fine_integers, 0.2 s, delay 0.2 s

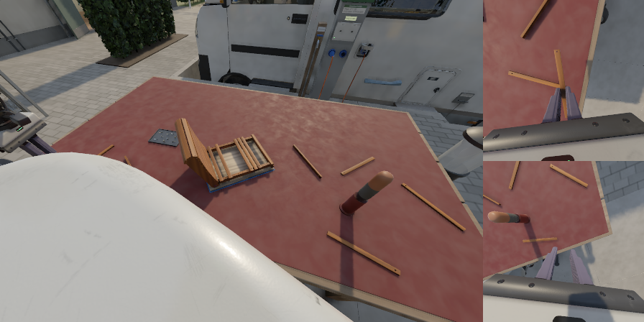R 432 -315 258, 0 0 -100, -19 -98 0, 32. L 58 800 85, 0 0 -100, -83 -56 0, 12. Base. Head 35 50. Camera 133 44 536, 53 37 -77, 57 -82 0
43218,-31548,25839,-31267,3026,57,3249,5784,79984,8494,27708,-14771,-73,1228,0,0,0,6090,8744

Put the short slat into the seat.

43099,-31737,25841,-31322,3172,-30,3249,6223,79976,8485,27708,-14777,-96,872,0,1,2534,6085,8744
